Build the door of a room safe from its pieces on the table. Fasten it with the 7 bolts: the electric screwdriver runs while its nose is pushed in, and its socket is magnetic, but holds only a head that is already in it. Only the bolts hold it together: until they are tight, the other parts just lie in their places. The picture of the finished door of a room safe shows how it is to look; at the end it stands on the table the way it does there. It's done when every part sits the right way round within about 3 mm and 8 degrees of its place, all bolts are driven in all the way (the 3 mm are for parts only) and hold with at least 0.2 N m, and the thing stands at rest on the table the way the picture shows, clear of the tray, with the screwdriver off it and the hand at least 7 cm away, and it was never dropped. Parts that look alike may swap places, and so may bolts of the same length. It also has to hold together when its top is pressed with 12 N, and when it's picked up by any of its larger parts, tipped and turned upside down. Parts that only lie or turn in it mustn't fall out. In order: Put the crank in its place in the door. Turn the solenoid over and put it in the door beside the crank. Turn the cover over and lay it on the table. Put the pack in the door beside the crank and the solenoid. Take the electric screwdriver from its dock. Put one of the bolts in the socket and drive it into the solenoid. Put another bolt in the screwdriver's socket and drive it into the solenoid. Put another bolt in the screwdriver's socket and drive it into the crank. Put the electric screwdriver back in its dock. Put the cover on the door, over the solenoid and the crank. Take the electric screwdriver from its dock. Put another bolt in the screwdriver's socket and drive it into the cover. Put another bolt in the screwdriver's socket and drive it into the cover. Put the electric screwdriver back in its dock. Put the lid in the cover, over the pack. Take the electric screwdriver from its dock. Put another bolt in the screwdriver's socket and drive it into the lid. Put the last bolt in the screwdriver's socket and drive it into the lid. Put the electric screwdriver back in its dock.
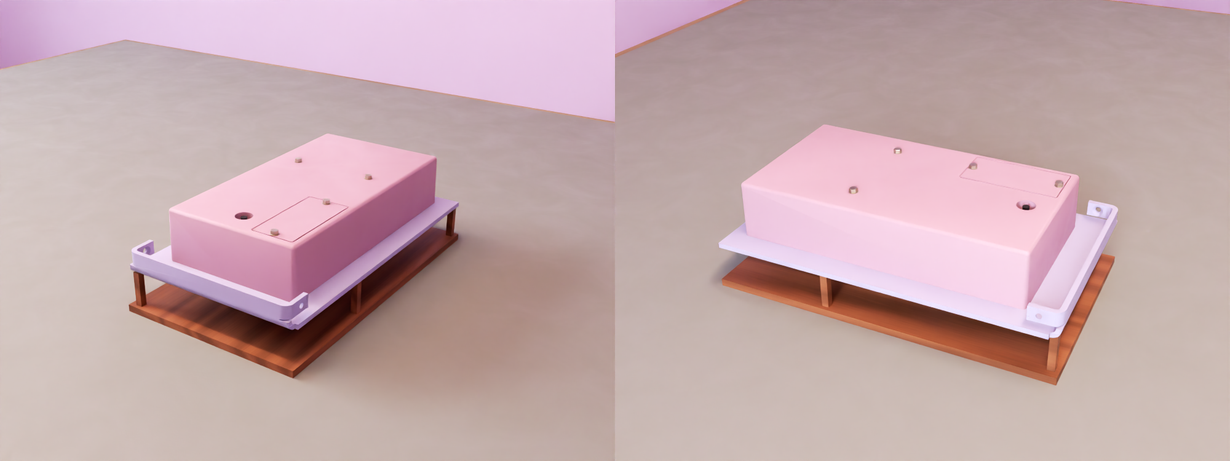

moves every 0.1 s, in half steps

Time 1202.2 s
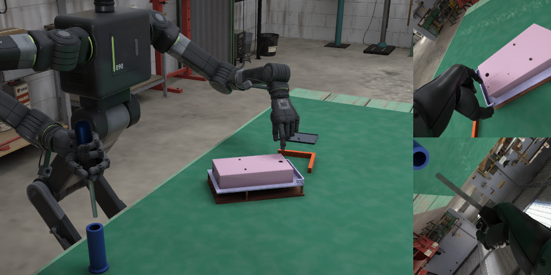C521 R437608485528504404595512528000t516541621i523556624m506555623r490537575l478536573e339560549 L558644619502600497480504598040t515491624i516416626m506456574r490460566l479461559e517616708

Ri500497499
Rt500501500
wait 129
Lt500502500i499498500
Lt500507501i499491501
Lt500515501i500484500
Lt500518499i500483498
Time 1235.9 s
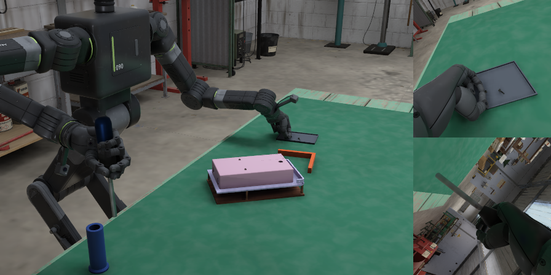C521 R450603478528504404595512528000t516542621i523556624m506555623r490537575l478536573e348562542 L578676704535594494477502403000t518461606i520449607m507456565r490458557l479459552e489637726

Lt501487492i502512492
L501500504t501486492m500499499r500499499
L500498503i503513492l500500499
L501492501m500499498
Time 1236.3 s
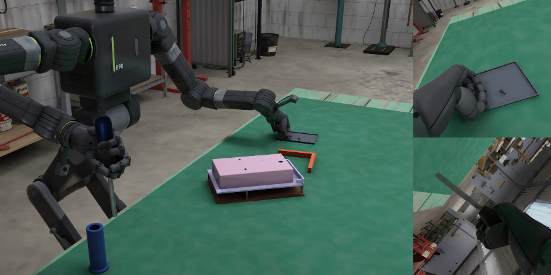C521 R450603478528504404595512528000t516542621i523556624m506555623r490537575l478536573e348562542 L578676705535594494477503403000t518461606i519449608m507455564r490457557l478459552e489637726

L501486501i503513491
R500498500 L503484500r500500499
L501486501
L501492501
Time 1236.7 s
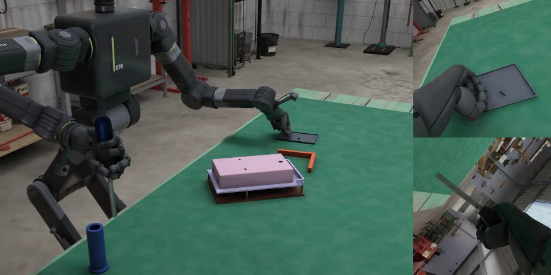C521 R450603478528504404595512528000t516542621i523556624m506555623r490537575l478536573e348562542 L578673705535594494477503403000t518461606i519449608m507455563r490457556l478459551e489637726

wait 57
Li503513490
hold
R504498507 L501492501
R512498516503500500500 L500480500500504500500
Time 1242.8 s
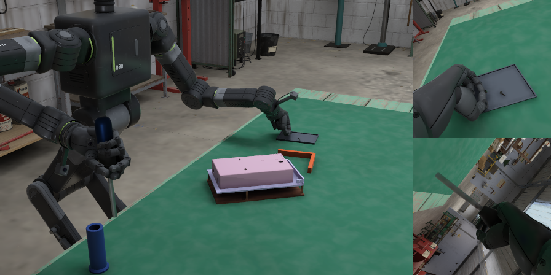C521 R450603478528504404595512528000t516542621i523556624m506555623r490537575l478536573e348562542 L578672705535594494477503403000t518461606i519449608m507455563r490457556l478459551e489637727

R526502533504500499500 L500464494494514500500
R538504552509500497500 L500452483489528500500
R549504566510500496500 L504444469483546500500
R561502575513500496500 L502444456480560500500
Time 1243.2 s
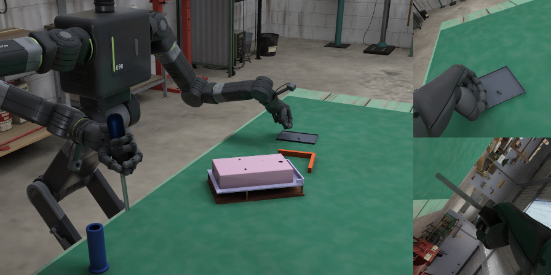C521 R456604486528507404596509528000t516542621i523556624m506555623r490537575l478536573e351564539 L578664701533593483460497408000t518461606i519449608m507455563r490457556l478459551e489635731

R569504584513498496500 L503448448477568500500e499476554
R574506589514498495500 L501456443475570499500
R576510591514500495500 L504460444473572498500
R576512588516500493500 L506466442473572498500
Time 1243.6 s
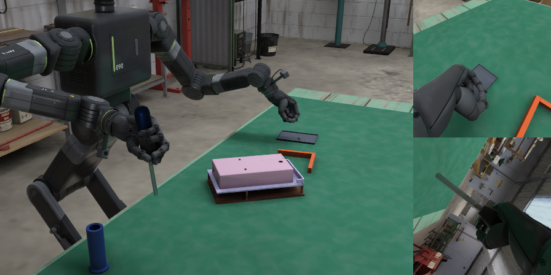C521 R470606503529514405596503529000t516542621i523556624m506555623r490537575l478536573e360570534 L578655689519588456424485437000t518461606i519449608m507455563r490457556l478459551e489631741

R579512585517500495500 L507470441475572499500
R580512584519500493500e590542472 L503474439473572501500
R582510585519500493500 L500478436473572501500
R576508588517498492500 L499478432472572499500
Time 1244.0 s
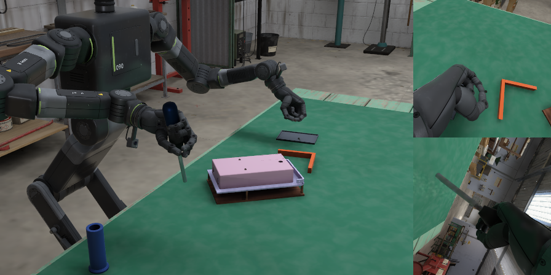C521 R486609520529524407596495529000t516542621i523556624m506555623r490537575l478536573e378578529 L578650677493579439404478483000t518461606i519449608m507455563r490457556l478459551e494625744

R573506588519498493500 L497480431473572498500
R573506588520500492500e603538498 L496480426473570498500
R575504584520500492500 L490484423475566499500
R573502582520500492500 L483488419477562500500
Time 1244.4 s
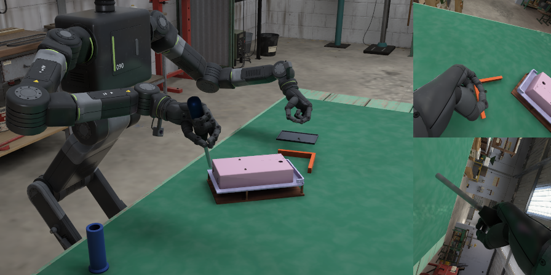C521 R501611537531533411595487528000t516542621i523556624m506555623r490537575l478536573e398587528 L577646662463568436408480533000t518461606i519449608m507455563r490457556l478459551e504622734

R572504584520498492500 L478494427482550498500
R572506586519498491500e604534528 L472500441487530498500
R570510591519500491500 L470506460494514500500
R569508592519500493500 L472508471
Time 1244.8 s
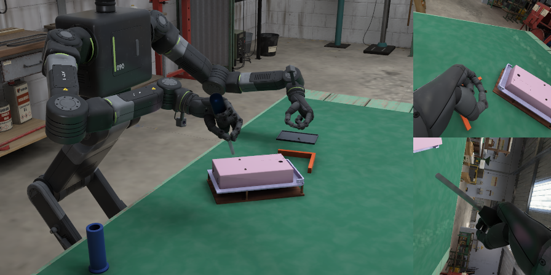C521 R515614554534542416594478526000t516542621i523556624m506555623r490537575l478536573e418594533 L572646650448562441418485556000t518461606i519449608m507455563r490457556l478459551e508623724

R570506591520498492500 L483504480
R569508586520498492500e585526551 L490504490
R566512583517500492500
R566512583517500492500
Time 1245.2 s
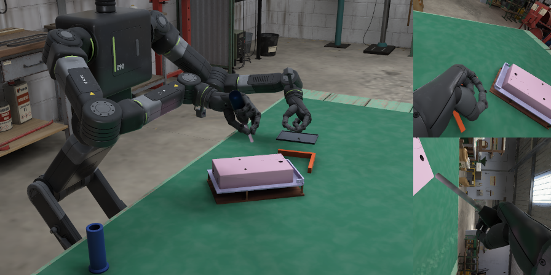C521 R528616569536550421593471524000t516542621i523556624m506555623r490537575l478536573e436600544 L570647647448562441419485556000t518461606i519449608m507455563r490457556l478459551e508624723

R565514588517498492500e571522565
R562512585516498493500
R562510585516498493500
R563512586516498493500
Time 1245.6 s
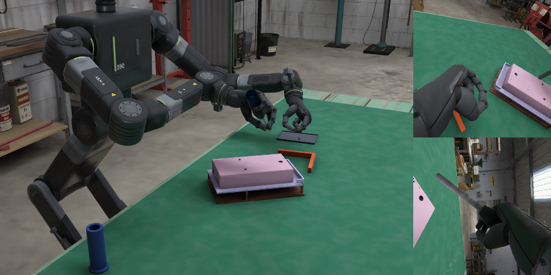C521 R541619586538556426591465521000t516542621i523556624m506555623r490537575l478535573e449604557 L570647647448562441419485556000t518461606i519449608m507455563r490457556l478459551e507624723

R565512588514498495500e559508579
R565516585511498495500
R558518575511500495500
R545524562e534500564
